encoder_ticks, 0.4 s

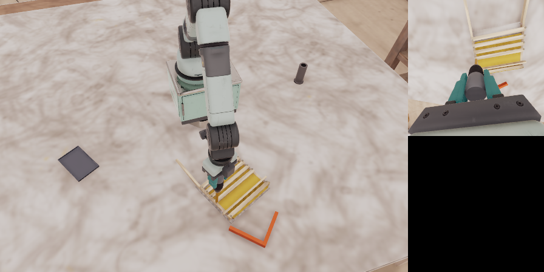R joints 8 36 1 108 -1 37 -31, 459 -94 194, -2 0 -100, -41 91 0, 36. Camera 901 -280 1010, -59 19 -78, 30 95 0
2144,2454,2058,3275,2031,2472,1694,36

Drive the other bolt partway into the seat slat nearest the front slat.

2146,2456,2059,3278,2032,2465,1693,0
